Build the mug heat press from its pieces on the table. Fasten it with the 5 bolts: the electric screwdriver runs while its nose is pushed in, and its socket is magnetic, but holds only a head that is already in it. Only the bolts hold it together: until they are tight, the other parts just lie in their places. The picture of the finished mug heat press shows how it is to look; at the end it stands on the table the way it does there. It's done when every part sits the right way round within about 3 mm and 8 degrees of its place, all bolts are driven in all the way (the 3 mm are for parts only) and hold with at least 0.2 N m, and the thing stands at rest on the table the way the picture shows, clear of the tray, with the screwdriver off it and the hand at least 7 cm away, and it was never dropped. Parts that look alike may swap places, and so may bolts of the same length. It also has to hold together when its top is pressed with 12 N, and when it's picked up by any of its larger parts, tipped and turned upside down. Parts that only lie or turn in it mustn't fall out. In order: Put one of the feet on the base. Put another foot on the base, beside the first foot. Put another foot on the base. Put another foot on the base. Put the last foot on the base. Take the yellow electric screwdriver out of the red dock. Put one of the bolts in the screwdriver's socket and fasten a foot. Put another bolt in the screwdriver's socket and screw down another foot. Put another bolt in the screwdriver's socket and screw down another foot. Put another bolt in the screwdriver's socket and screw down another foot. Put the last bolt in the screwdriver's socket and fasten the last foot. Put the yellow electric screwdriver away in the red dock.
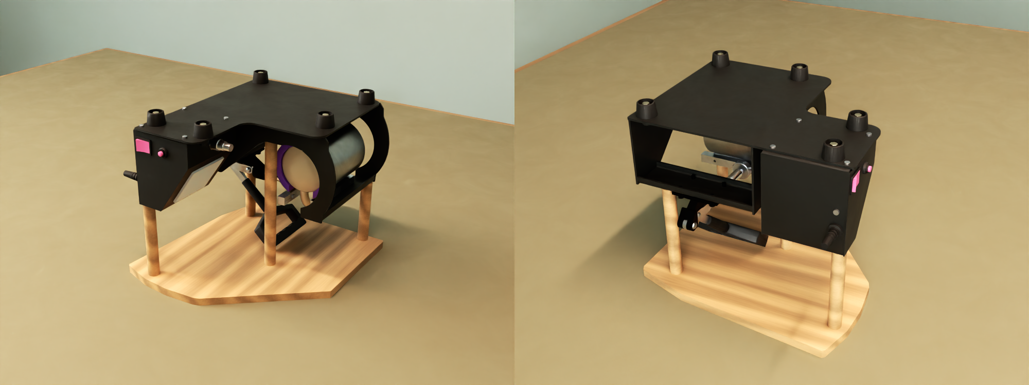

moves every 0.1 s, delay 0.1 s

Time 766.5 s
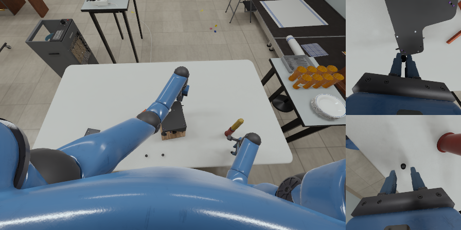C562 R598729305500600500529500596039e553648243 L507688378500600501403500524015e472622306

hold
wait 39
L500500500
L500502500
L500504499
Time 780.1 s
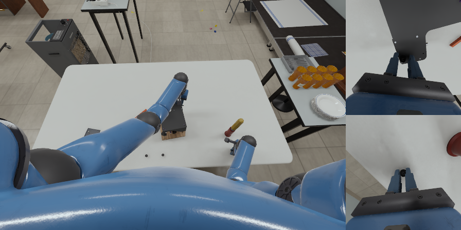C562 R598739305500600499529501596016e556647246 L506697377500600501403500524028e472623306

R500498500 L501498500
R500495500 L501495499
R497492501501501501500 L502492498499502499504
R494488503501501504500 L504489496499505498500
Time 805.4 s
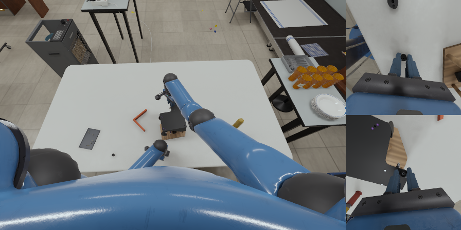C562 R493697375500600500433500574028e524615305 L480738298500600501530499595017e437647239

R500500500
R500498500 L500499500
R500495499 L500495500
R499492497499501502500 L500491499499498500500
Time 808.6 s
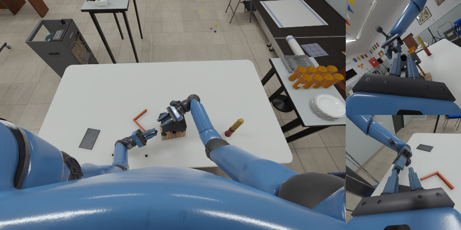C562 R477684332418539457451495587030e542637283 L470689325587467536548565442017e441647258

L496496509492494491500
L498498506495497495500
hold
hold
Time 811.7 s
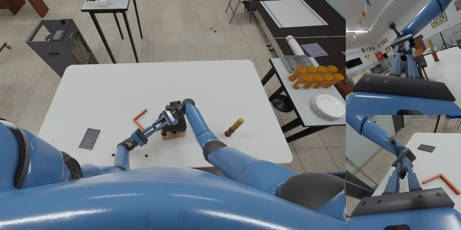C562 R470687328418539457451495587026e540637281 L469688328582463543557556440017e441647257

hold
R500500500500500500474
hold
hold
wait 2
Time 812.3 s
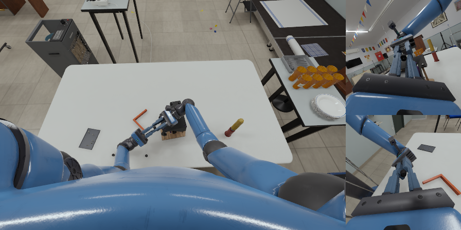C562 R470688328418539457451495587020e540637281 L469688328582463543557556440017e441647257

hold
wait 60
L500499500500500500515
L500499500500500500513
hold
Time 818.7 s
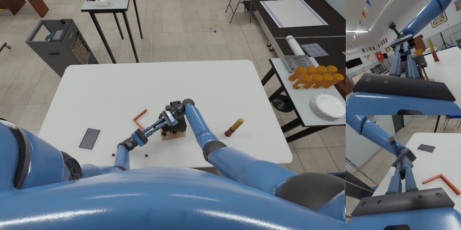C562 R470687328418538457451495587015e540637281 L469688328582463543557556440018e441647257

hold
hold
R501499501 L498501499
R503498502500500499500 L496501497
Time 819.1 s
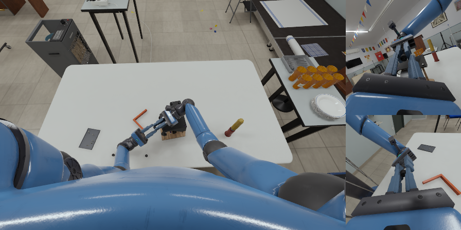C562 R470688328419539457451495587015e540637281 L469688328582463543557556440030e441647257

R505498505502499496500 L495503496501501503500
R506498509505498492500 L494507494501502506500
R506498513508497486500 L494511491502505511500
R507499516510496480500 L495514487503508517504
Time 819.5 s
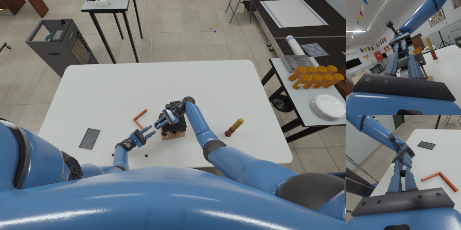C562 R472687331423548457449495586015e539637282 L467690325585468541552560439030e440647257

R507500519513496476500 L496517486505510522500
R507501521515496473500 L498520486505512526505
R507500522517497471500 L500521485505513529500
R508499522518497470500 L500521484506513531500
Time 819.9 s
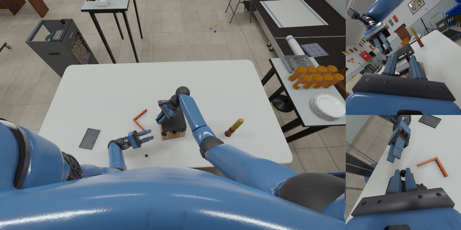C562 R475687339450580467443498582015e534634285 L465698319597499525517576438035e442647253

R509500520518498471500 L498520485506514531500
R508499519517499474500 L496520485505514531504
R507500516514500479500 L495520484505514531500
R505501511511500484500 L494519484505514530500
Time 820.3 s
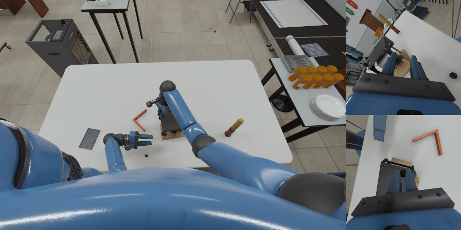C562 R478686348487599490440500580015e526632285 L464707313590543507467577446039e447647245

R503503507508500490500 L492518485505514530500
R502504504504500495500 L491517486505514530500
R501503501 L490516486506514529500
L489515485507514529504
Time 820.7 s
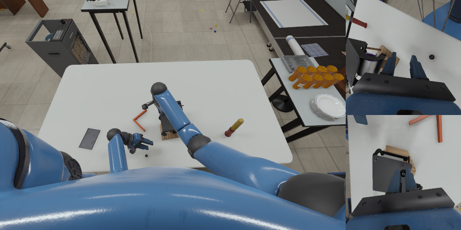C562 R480688351500600500441500580015e523631285 L460715306561579495426556463039e449646236

L487514485507515528500
L486513485507515527500
L488513487508514524500
L490514490507513520497
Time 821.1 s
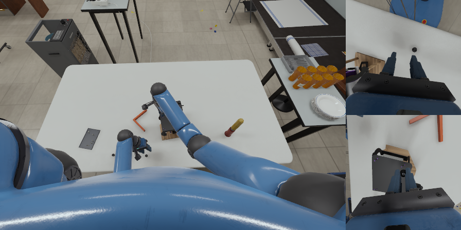C562 R479688351500600500441500580015e523631285 L455721300522597495403521486043e445644225

L493513493506510516500
L495512494504507511500
L497509496502504506500
L499507498
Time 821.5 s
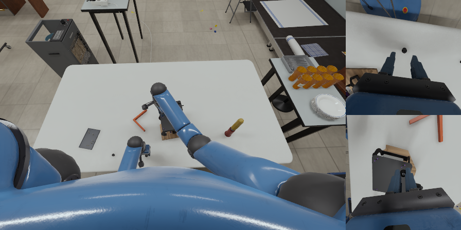C562 R479688351500600500441500580015e524631285 L452727297501600500400501501040e441643222

L500504499
L500501500501500500500
hold
L500500500500500500500
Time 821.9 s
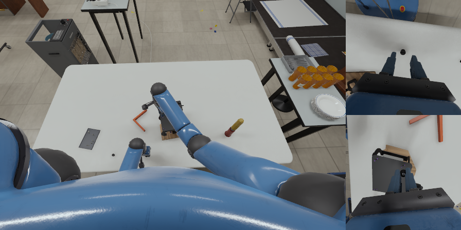C562 R479688351500600500441500580015e523631284 L452728297500600501400500502040e440643222

hold
R500500500
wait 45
R500501499
R499503499
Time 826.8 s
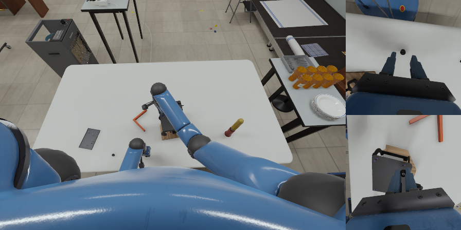C562 R479688351500600500441500580015e524631284 L452728297500600501400500502040e441643222

R499506499
R499510498
R499512498 L501501500500500500503
R499512499 L501504500
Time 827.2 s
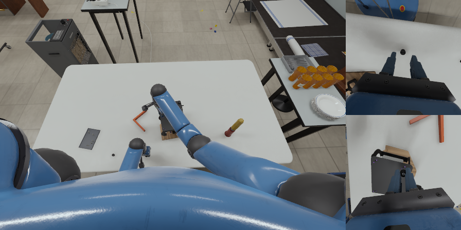C562 R479692350500600500441500580015e523631284 L452728297500600501400500502040e441643222

R499510500 L500508500500500500494
R499507500 L501513500
R499505500 L501516500500500500486
R500504500 L500515500
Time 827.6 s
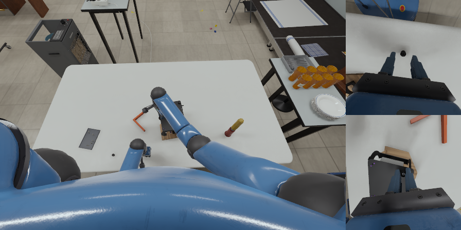C562 R478696350500600500441500580015e523631284 L452733297500600501400500502033e441644224

R500503500 L500512500
R500502500 L500509500
R500502500 L500505500
L500502499
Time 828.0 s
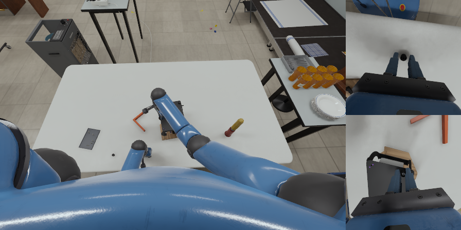C562 R478697351500600500441500580015e523631285 L452738297500600501400500502029e441644226

R500502500 L500500500500500500503
L500500500
L500500500500500500471
hold
